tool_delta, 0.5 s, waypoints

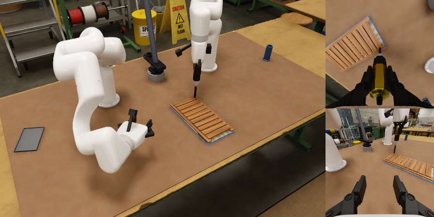R -92 754 826, 33 19 93, 94 0 -33, 60. L 162 694 1153, 0 100 1, -2 -1 100, 33. Camera 900, 0 64 77, 100 1 0

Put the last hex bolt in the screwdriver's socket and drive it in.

R500500500 L500501504500500500467
